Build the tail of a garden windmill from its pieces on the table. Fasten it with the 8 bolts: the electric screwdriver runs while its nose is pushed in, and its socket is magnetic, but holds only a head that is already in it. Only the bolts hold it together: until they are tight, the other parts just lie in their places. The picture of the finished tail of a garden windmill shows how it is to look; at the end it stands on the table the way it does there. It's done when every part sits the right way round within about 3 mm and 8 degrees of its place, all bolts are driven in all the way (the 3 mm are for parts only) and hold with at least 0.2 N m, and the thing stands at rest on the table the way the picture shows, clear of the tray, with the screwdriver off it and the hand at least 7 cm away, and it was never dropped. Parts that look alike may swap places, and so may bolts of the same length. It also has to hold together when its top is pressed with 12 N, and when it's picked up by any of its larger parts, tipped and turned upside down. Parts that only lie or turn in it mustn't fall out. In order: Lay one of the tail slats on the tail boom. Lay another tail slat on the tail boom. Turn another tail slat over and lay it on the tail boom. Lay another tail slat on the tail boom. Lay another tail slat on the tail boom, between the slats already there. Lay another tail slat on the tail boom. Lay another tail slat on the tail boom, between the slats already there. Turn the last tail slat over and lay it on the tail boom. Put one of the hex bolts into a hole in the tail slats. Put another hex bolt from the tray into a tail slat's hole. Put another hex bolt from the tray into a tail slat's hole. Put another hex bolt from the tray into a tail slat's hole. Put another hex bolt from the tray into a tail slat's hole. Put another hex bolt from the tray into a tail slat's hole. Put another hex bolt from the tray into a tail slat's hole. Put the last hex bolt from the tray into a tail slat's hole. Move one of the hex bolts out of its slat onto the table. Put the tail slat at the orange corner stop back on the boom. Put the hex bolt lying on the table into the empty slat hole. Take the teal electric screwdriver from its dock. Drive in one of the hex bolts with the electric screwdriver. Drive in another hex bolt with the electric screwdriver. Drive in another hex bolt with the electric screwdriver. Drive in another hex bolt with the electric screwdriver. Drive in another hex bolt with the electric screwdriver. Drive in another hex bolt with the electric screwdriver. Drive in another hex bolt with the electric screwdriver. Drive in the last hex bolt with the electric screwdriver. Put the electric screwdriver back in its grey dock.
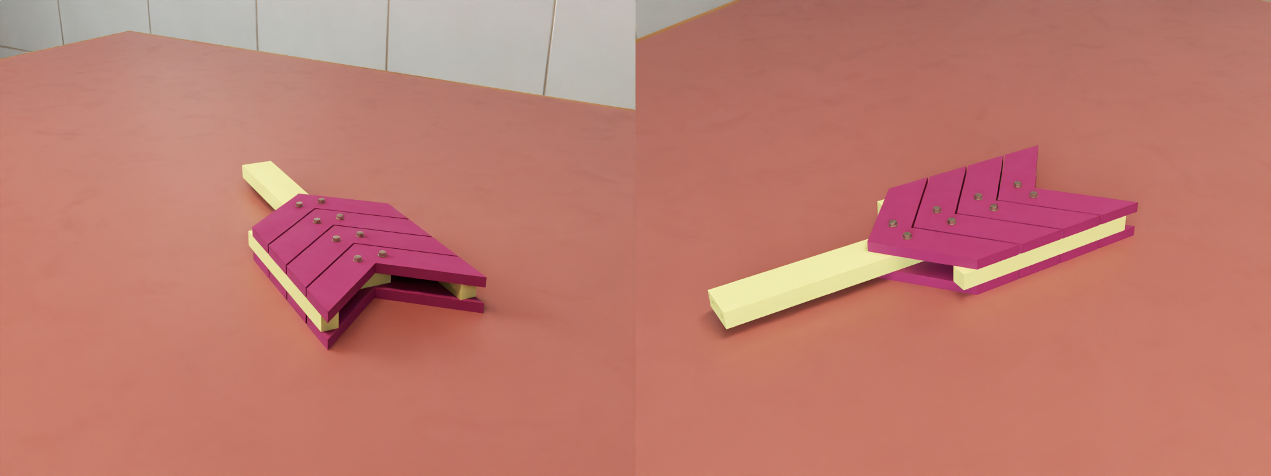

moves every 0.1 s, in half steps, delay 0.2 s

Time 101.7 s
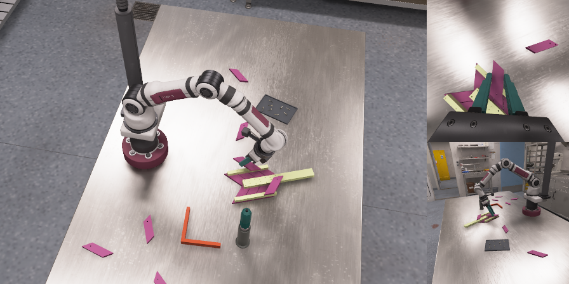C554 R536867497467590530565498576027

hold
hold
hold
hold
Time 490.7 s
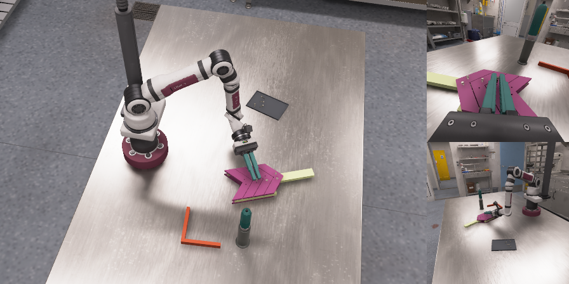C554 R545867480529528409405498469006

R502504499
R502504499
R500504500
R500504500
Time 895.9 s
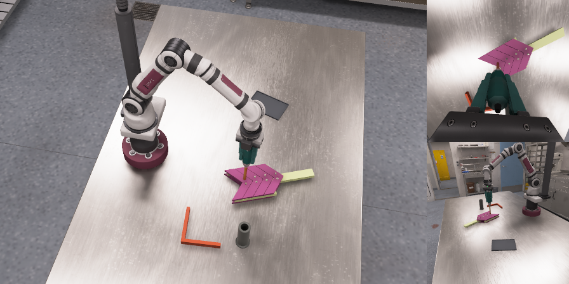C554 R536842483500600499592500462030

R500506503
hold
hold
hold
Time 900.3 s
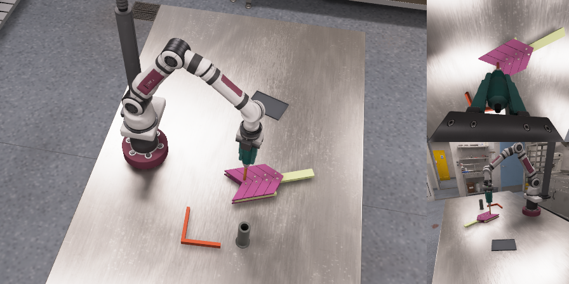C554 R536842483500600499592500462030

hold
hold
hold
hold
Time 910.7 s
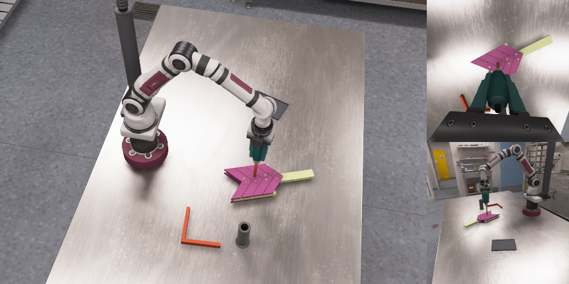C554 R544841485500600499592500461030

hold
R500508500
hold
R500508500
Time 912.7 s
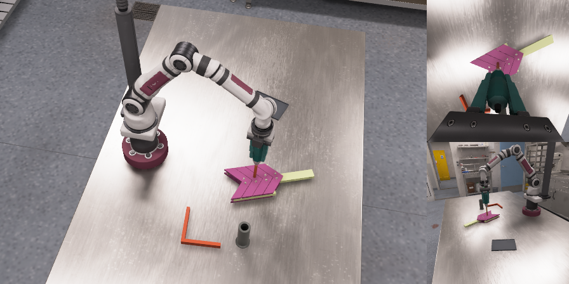C554 R545842485500600499592500461030

hold
hold
hold
R498508501
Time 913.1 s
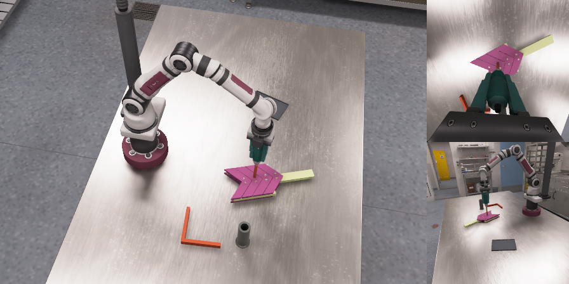C554 R545842485500600499592500461030

hold
hold
hold
hold
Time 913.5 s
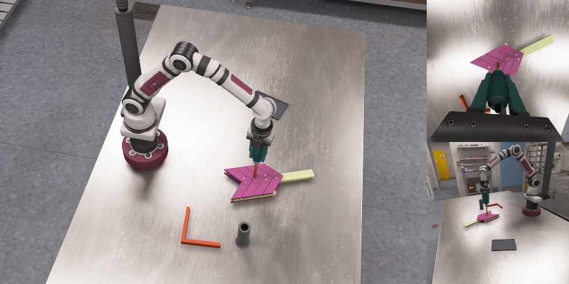C554 R544842485500600499592499461030

hold
hold
hold
hold
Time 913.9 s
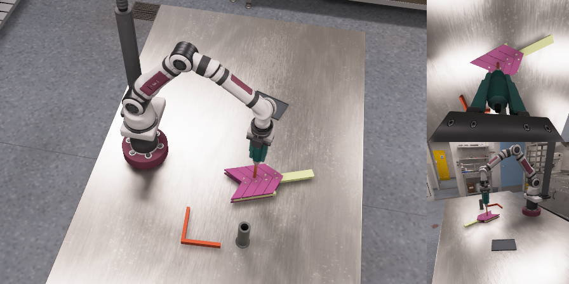C554 R544842485500600499592499461030

hold
R500508500
hold
hold
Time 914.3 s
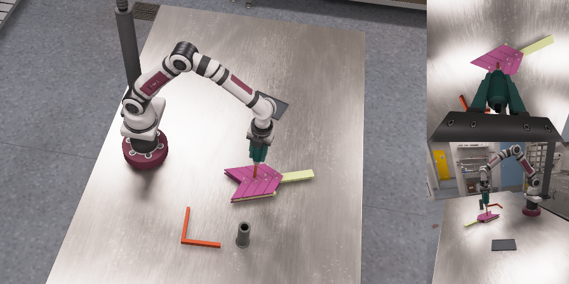C554 R544842485500600499592499461030

hold
hold
hold
R500508500
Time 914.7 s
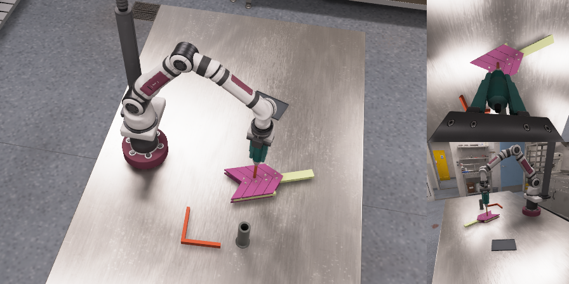C554 R545842485500600499592500461030

hold
hold
hold
hold
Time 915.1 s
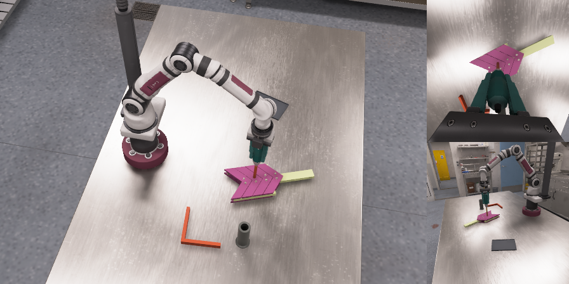C554 R545843485500600499592500462030

R500506500
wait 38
R501504502
R502502503498500501500
R505500506495500504500
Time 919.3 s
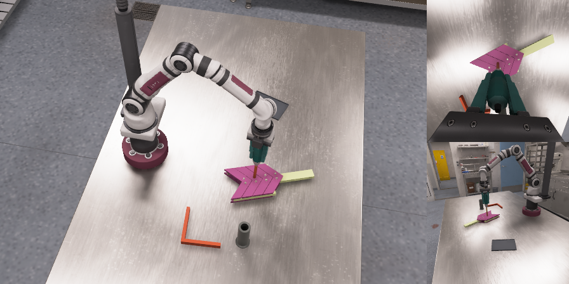C554 R545843485500600499592500461030

R505500509493500503500
R507502512489500506500
R511504514488500510500
R512504516488500510500
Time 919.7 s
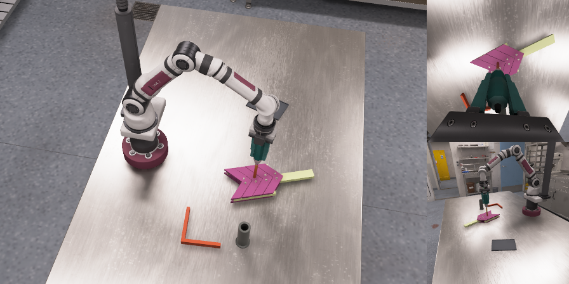C554 R546842486497600494592501461030

R511504517488500510500
R512504518486500511500
R512506518486500511500
R511504517486500508500
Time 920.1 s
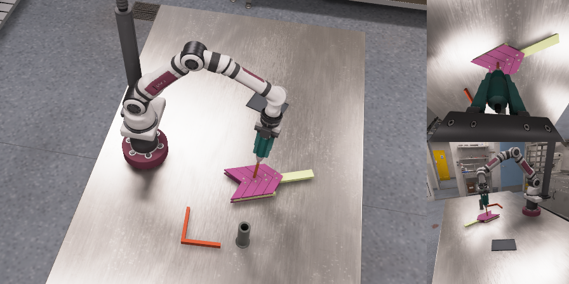C554 R548842490487598482592505461030

R510504515489500506500
R509500511494500505500
R508494507497500502500
R503486500502500499500
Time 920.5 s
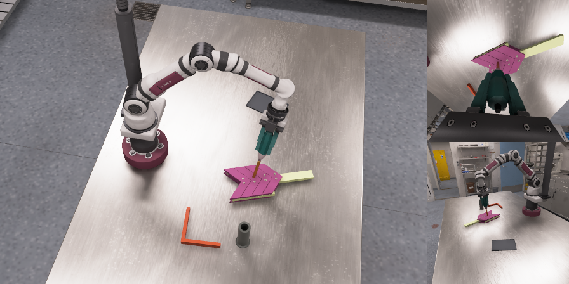C554 R550843493479594472591508460030

R495482494505500496500
R495480491509500493500
R501482489512500490500
R504486486517500489500
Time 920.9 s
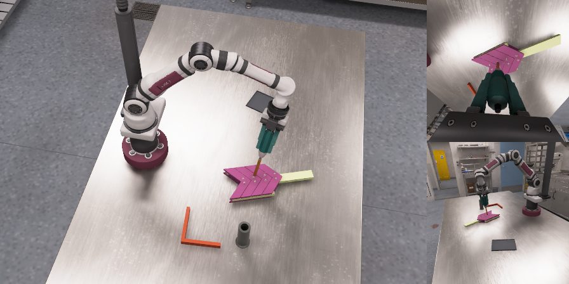C554 R550841493481595474591507460030

R507490484516500488500
R509492483516500488500
R510494484517500486500
R512498486516500488500
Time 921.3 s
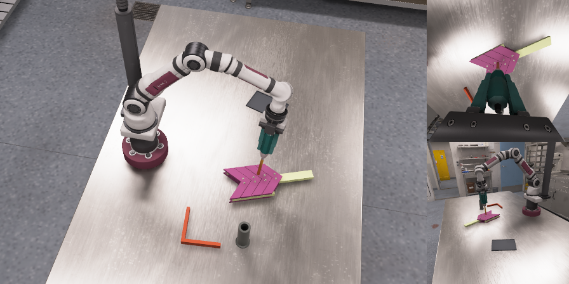C554 R552838489490599487592504461030

R510502487514500489500
R508502491511500491500
R505502493506500495500
R503502498503500498500
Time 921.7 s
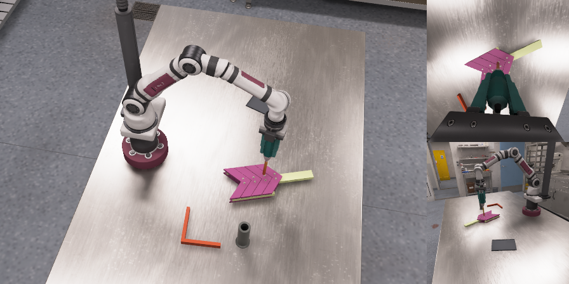C554 R554838487498600497592500461030

R502500499
hold
hold
hold
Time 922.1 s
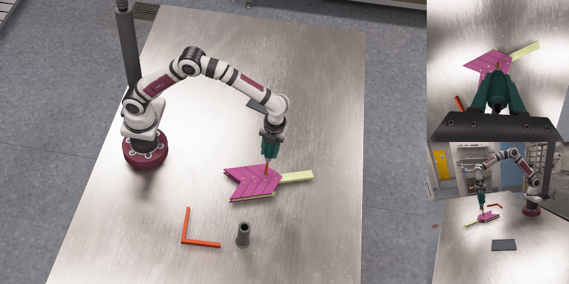C554 R554839486500600499592499461030

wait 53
R498500501
R496502501
R496504501
R496504501
R497504500
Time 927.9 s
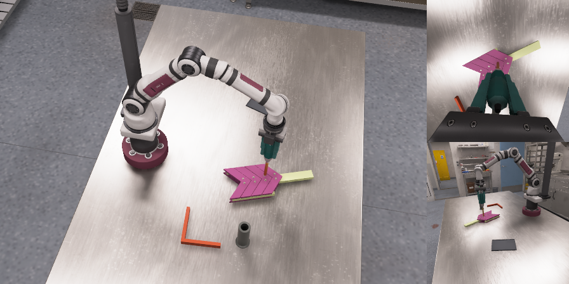C554 R554839486500600499592499461030

R500504500
R502504499
R502504499
R500506500
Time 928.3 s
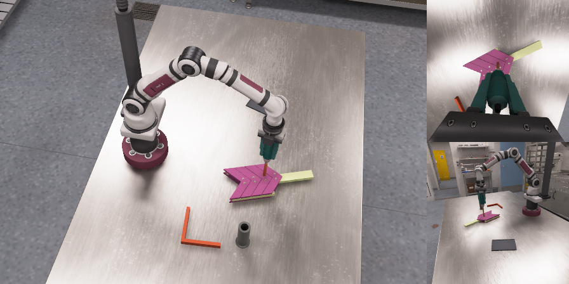C554 R553840486500600499592500461030

R501508502
R501508502
R498508501
hold
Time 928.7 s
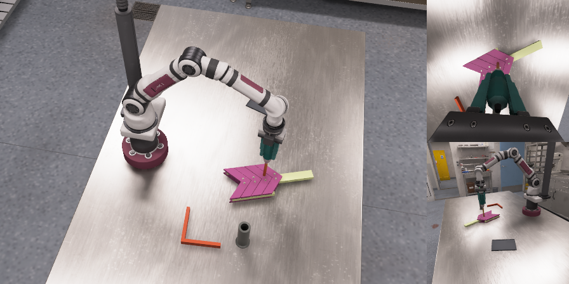C554 R553841486499600499592500461030

hold
R500508500
hold
hold
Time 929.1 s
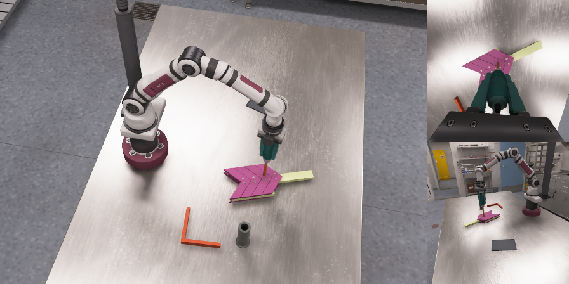C554 R553841486500600499592499461030

hold
R499508498
hold
hold
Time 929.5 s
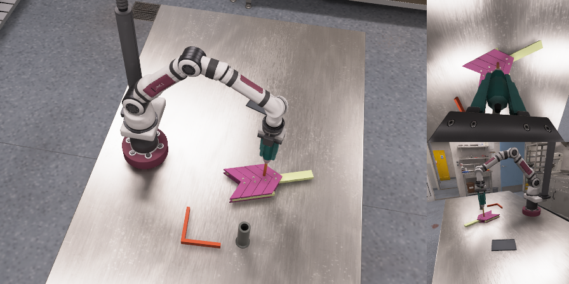C554 R553841486500600499592500461030

R500506500500500500500
hold
hold
hold
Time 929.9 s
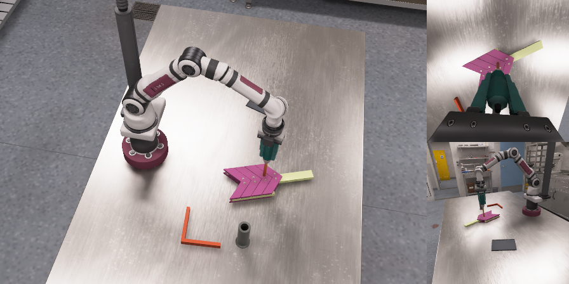C554 R553842486500600500592500461030

R498508501
hold
hold
hold
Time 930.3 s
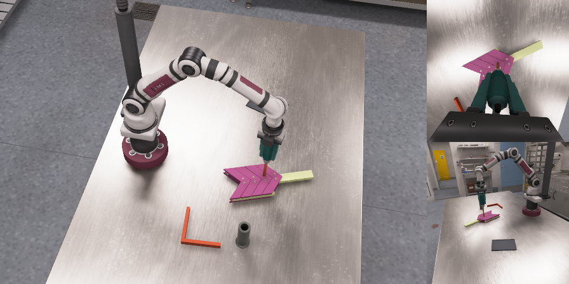C554 R553842486500600499592499461030

R500508500
hold
hold
R500506500
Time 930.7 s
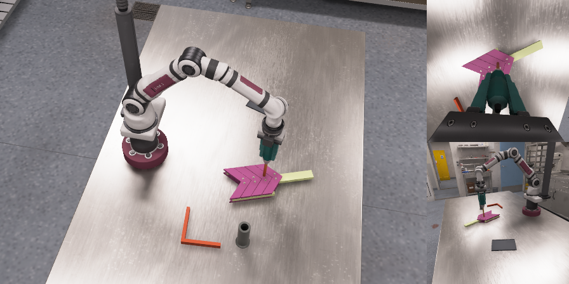C554 R553842486500600499592500461030

hold
R500508500
hold
R501508502
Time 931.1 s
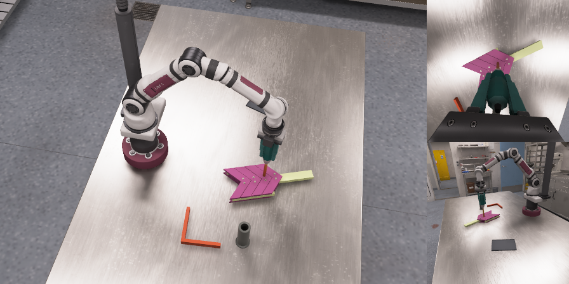C554 R553842486500600500592500461030

hold
hold
hold
hold
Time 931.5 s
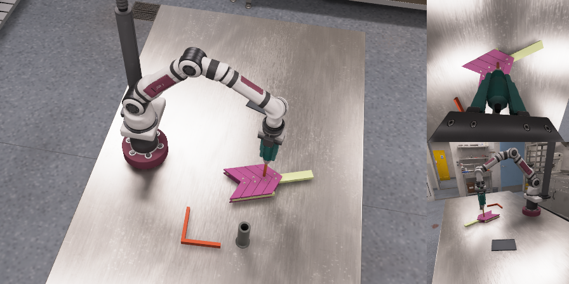C554 R553842486500600499592500461030

hold
hold
R498508501
hold
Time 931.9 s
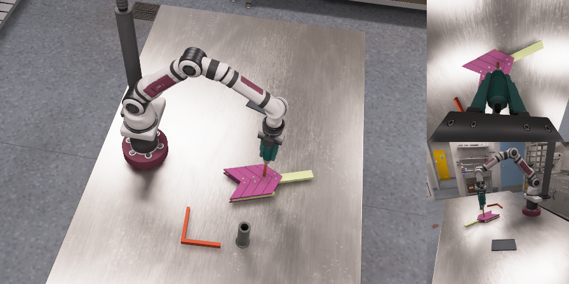C554 R553842486500600499592500461030

hold
hold
R500506500
hold
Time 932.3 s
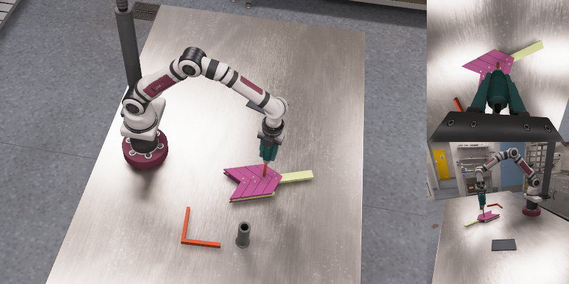C554 R553842486500600499592499461030

R500508500
hold
hold
hold
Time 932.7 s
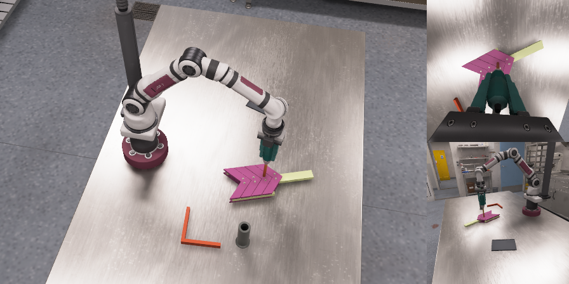C554 R553843486500600499592500461030

hold
R501506502
hold
hold
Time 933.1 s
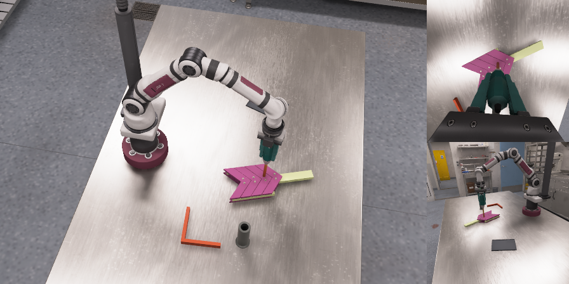C554 R553843486500600499593500462030

hold
hold
hold
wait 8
R501502502500500500500
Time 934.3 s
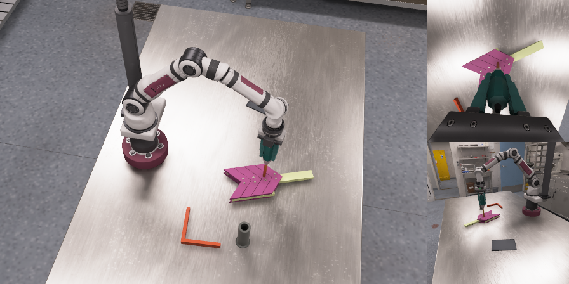C554 R553843486500600499592500461030

R502500503498500501500
R505502506495500504500
R507502509489500506500
R510502512488500507500
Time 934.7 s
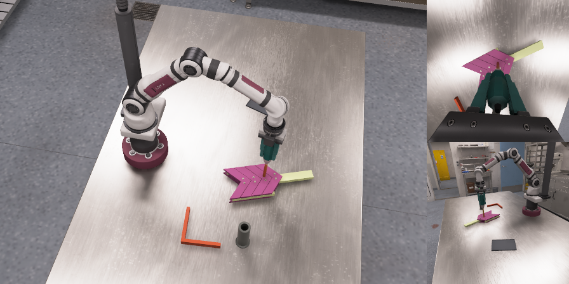C554 R554842487498600497592501461030

R511504514488500510500
R512504518486500511500
R512504518486500511500
R513504520486500511500
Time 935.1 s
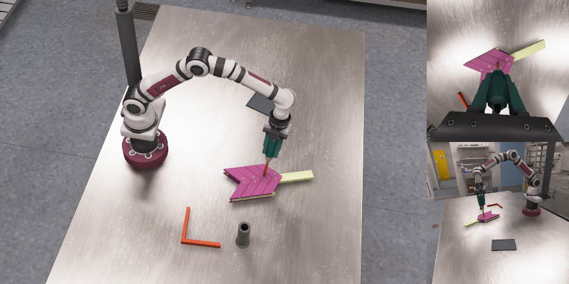C554 R556842489491599487592504461030

R513504520488500510500
R514504517489500509500
R511502514492500506500
R510498510497500502500
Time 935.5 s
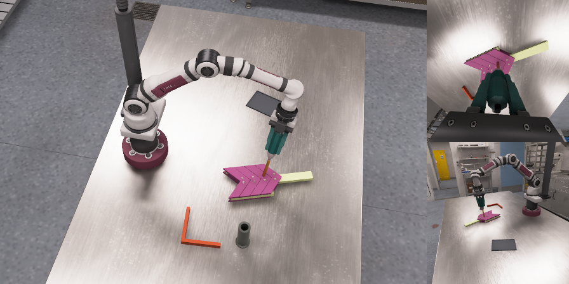C554 R558843493481595475591508460030

R507492505
R499484498505500496500
R495480494507500492500
R498480488511500491500
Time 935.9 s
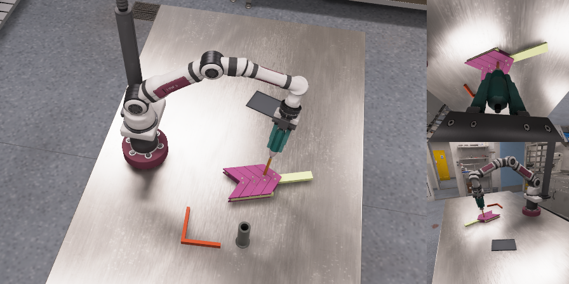C554 R560842495479594472591509460030

R502484486512500490500
R503490485514500489500
R506494485516500488500
R509496483517500486500
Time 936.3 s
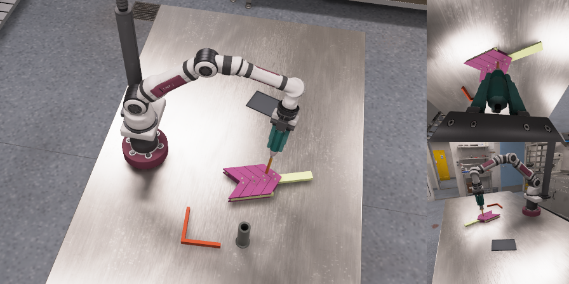C554 R560839492486597480592505461030

R509498483518500488500
R509500485516500488500
R507500489512500490500
R505500493508500494500
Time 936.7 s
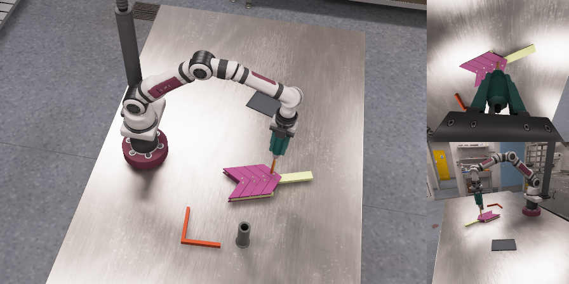C554 R561838489495600494592502461030

R505498496505500496500
R502498496503500498500
hold
hold
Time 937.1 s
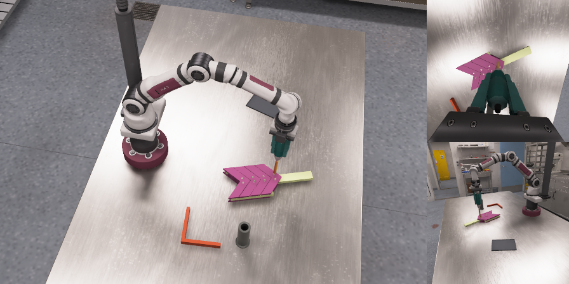C554 R563839487500600499592500461030

hold
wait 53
R497500500
R496502498
R496504498
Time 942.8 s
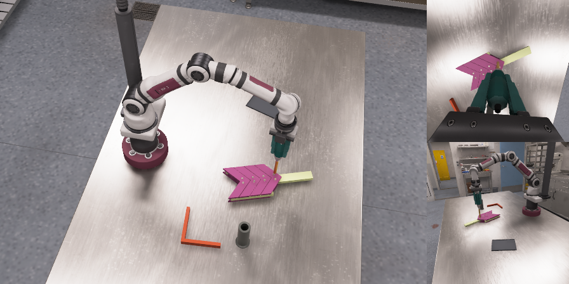C554 R562839487500600500592500461030

R498504497
R500504497
R500506500
R500508500
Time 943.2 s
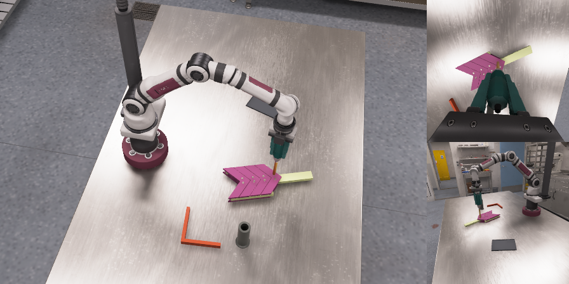C554 R562840487500600500592500461030

R500508500
R500510500
R500510500
R500508500
